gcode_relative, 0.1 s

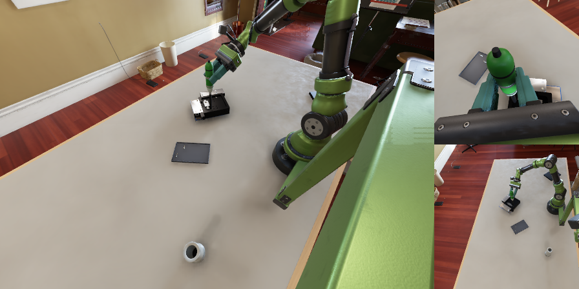R 417 27 206, 26 80 -55, 95 -30 1, 31. Camera 28 444 537, 38 -45 -81, -76 -65 0

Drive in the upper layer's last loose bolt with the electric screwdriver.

G91 G1 X0.0 Y0.1 Z-0.3 A0.0 B0.0 C0.0 S0.0
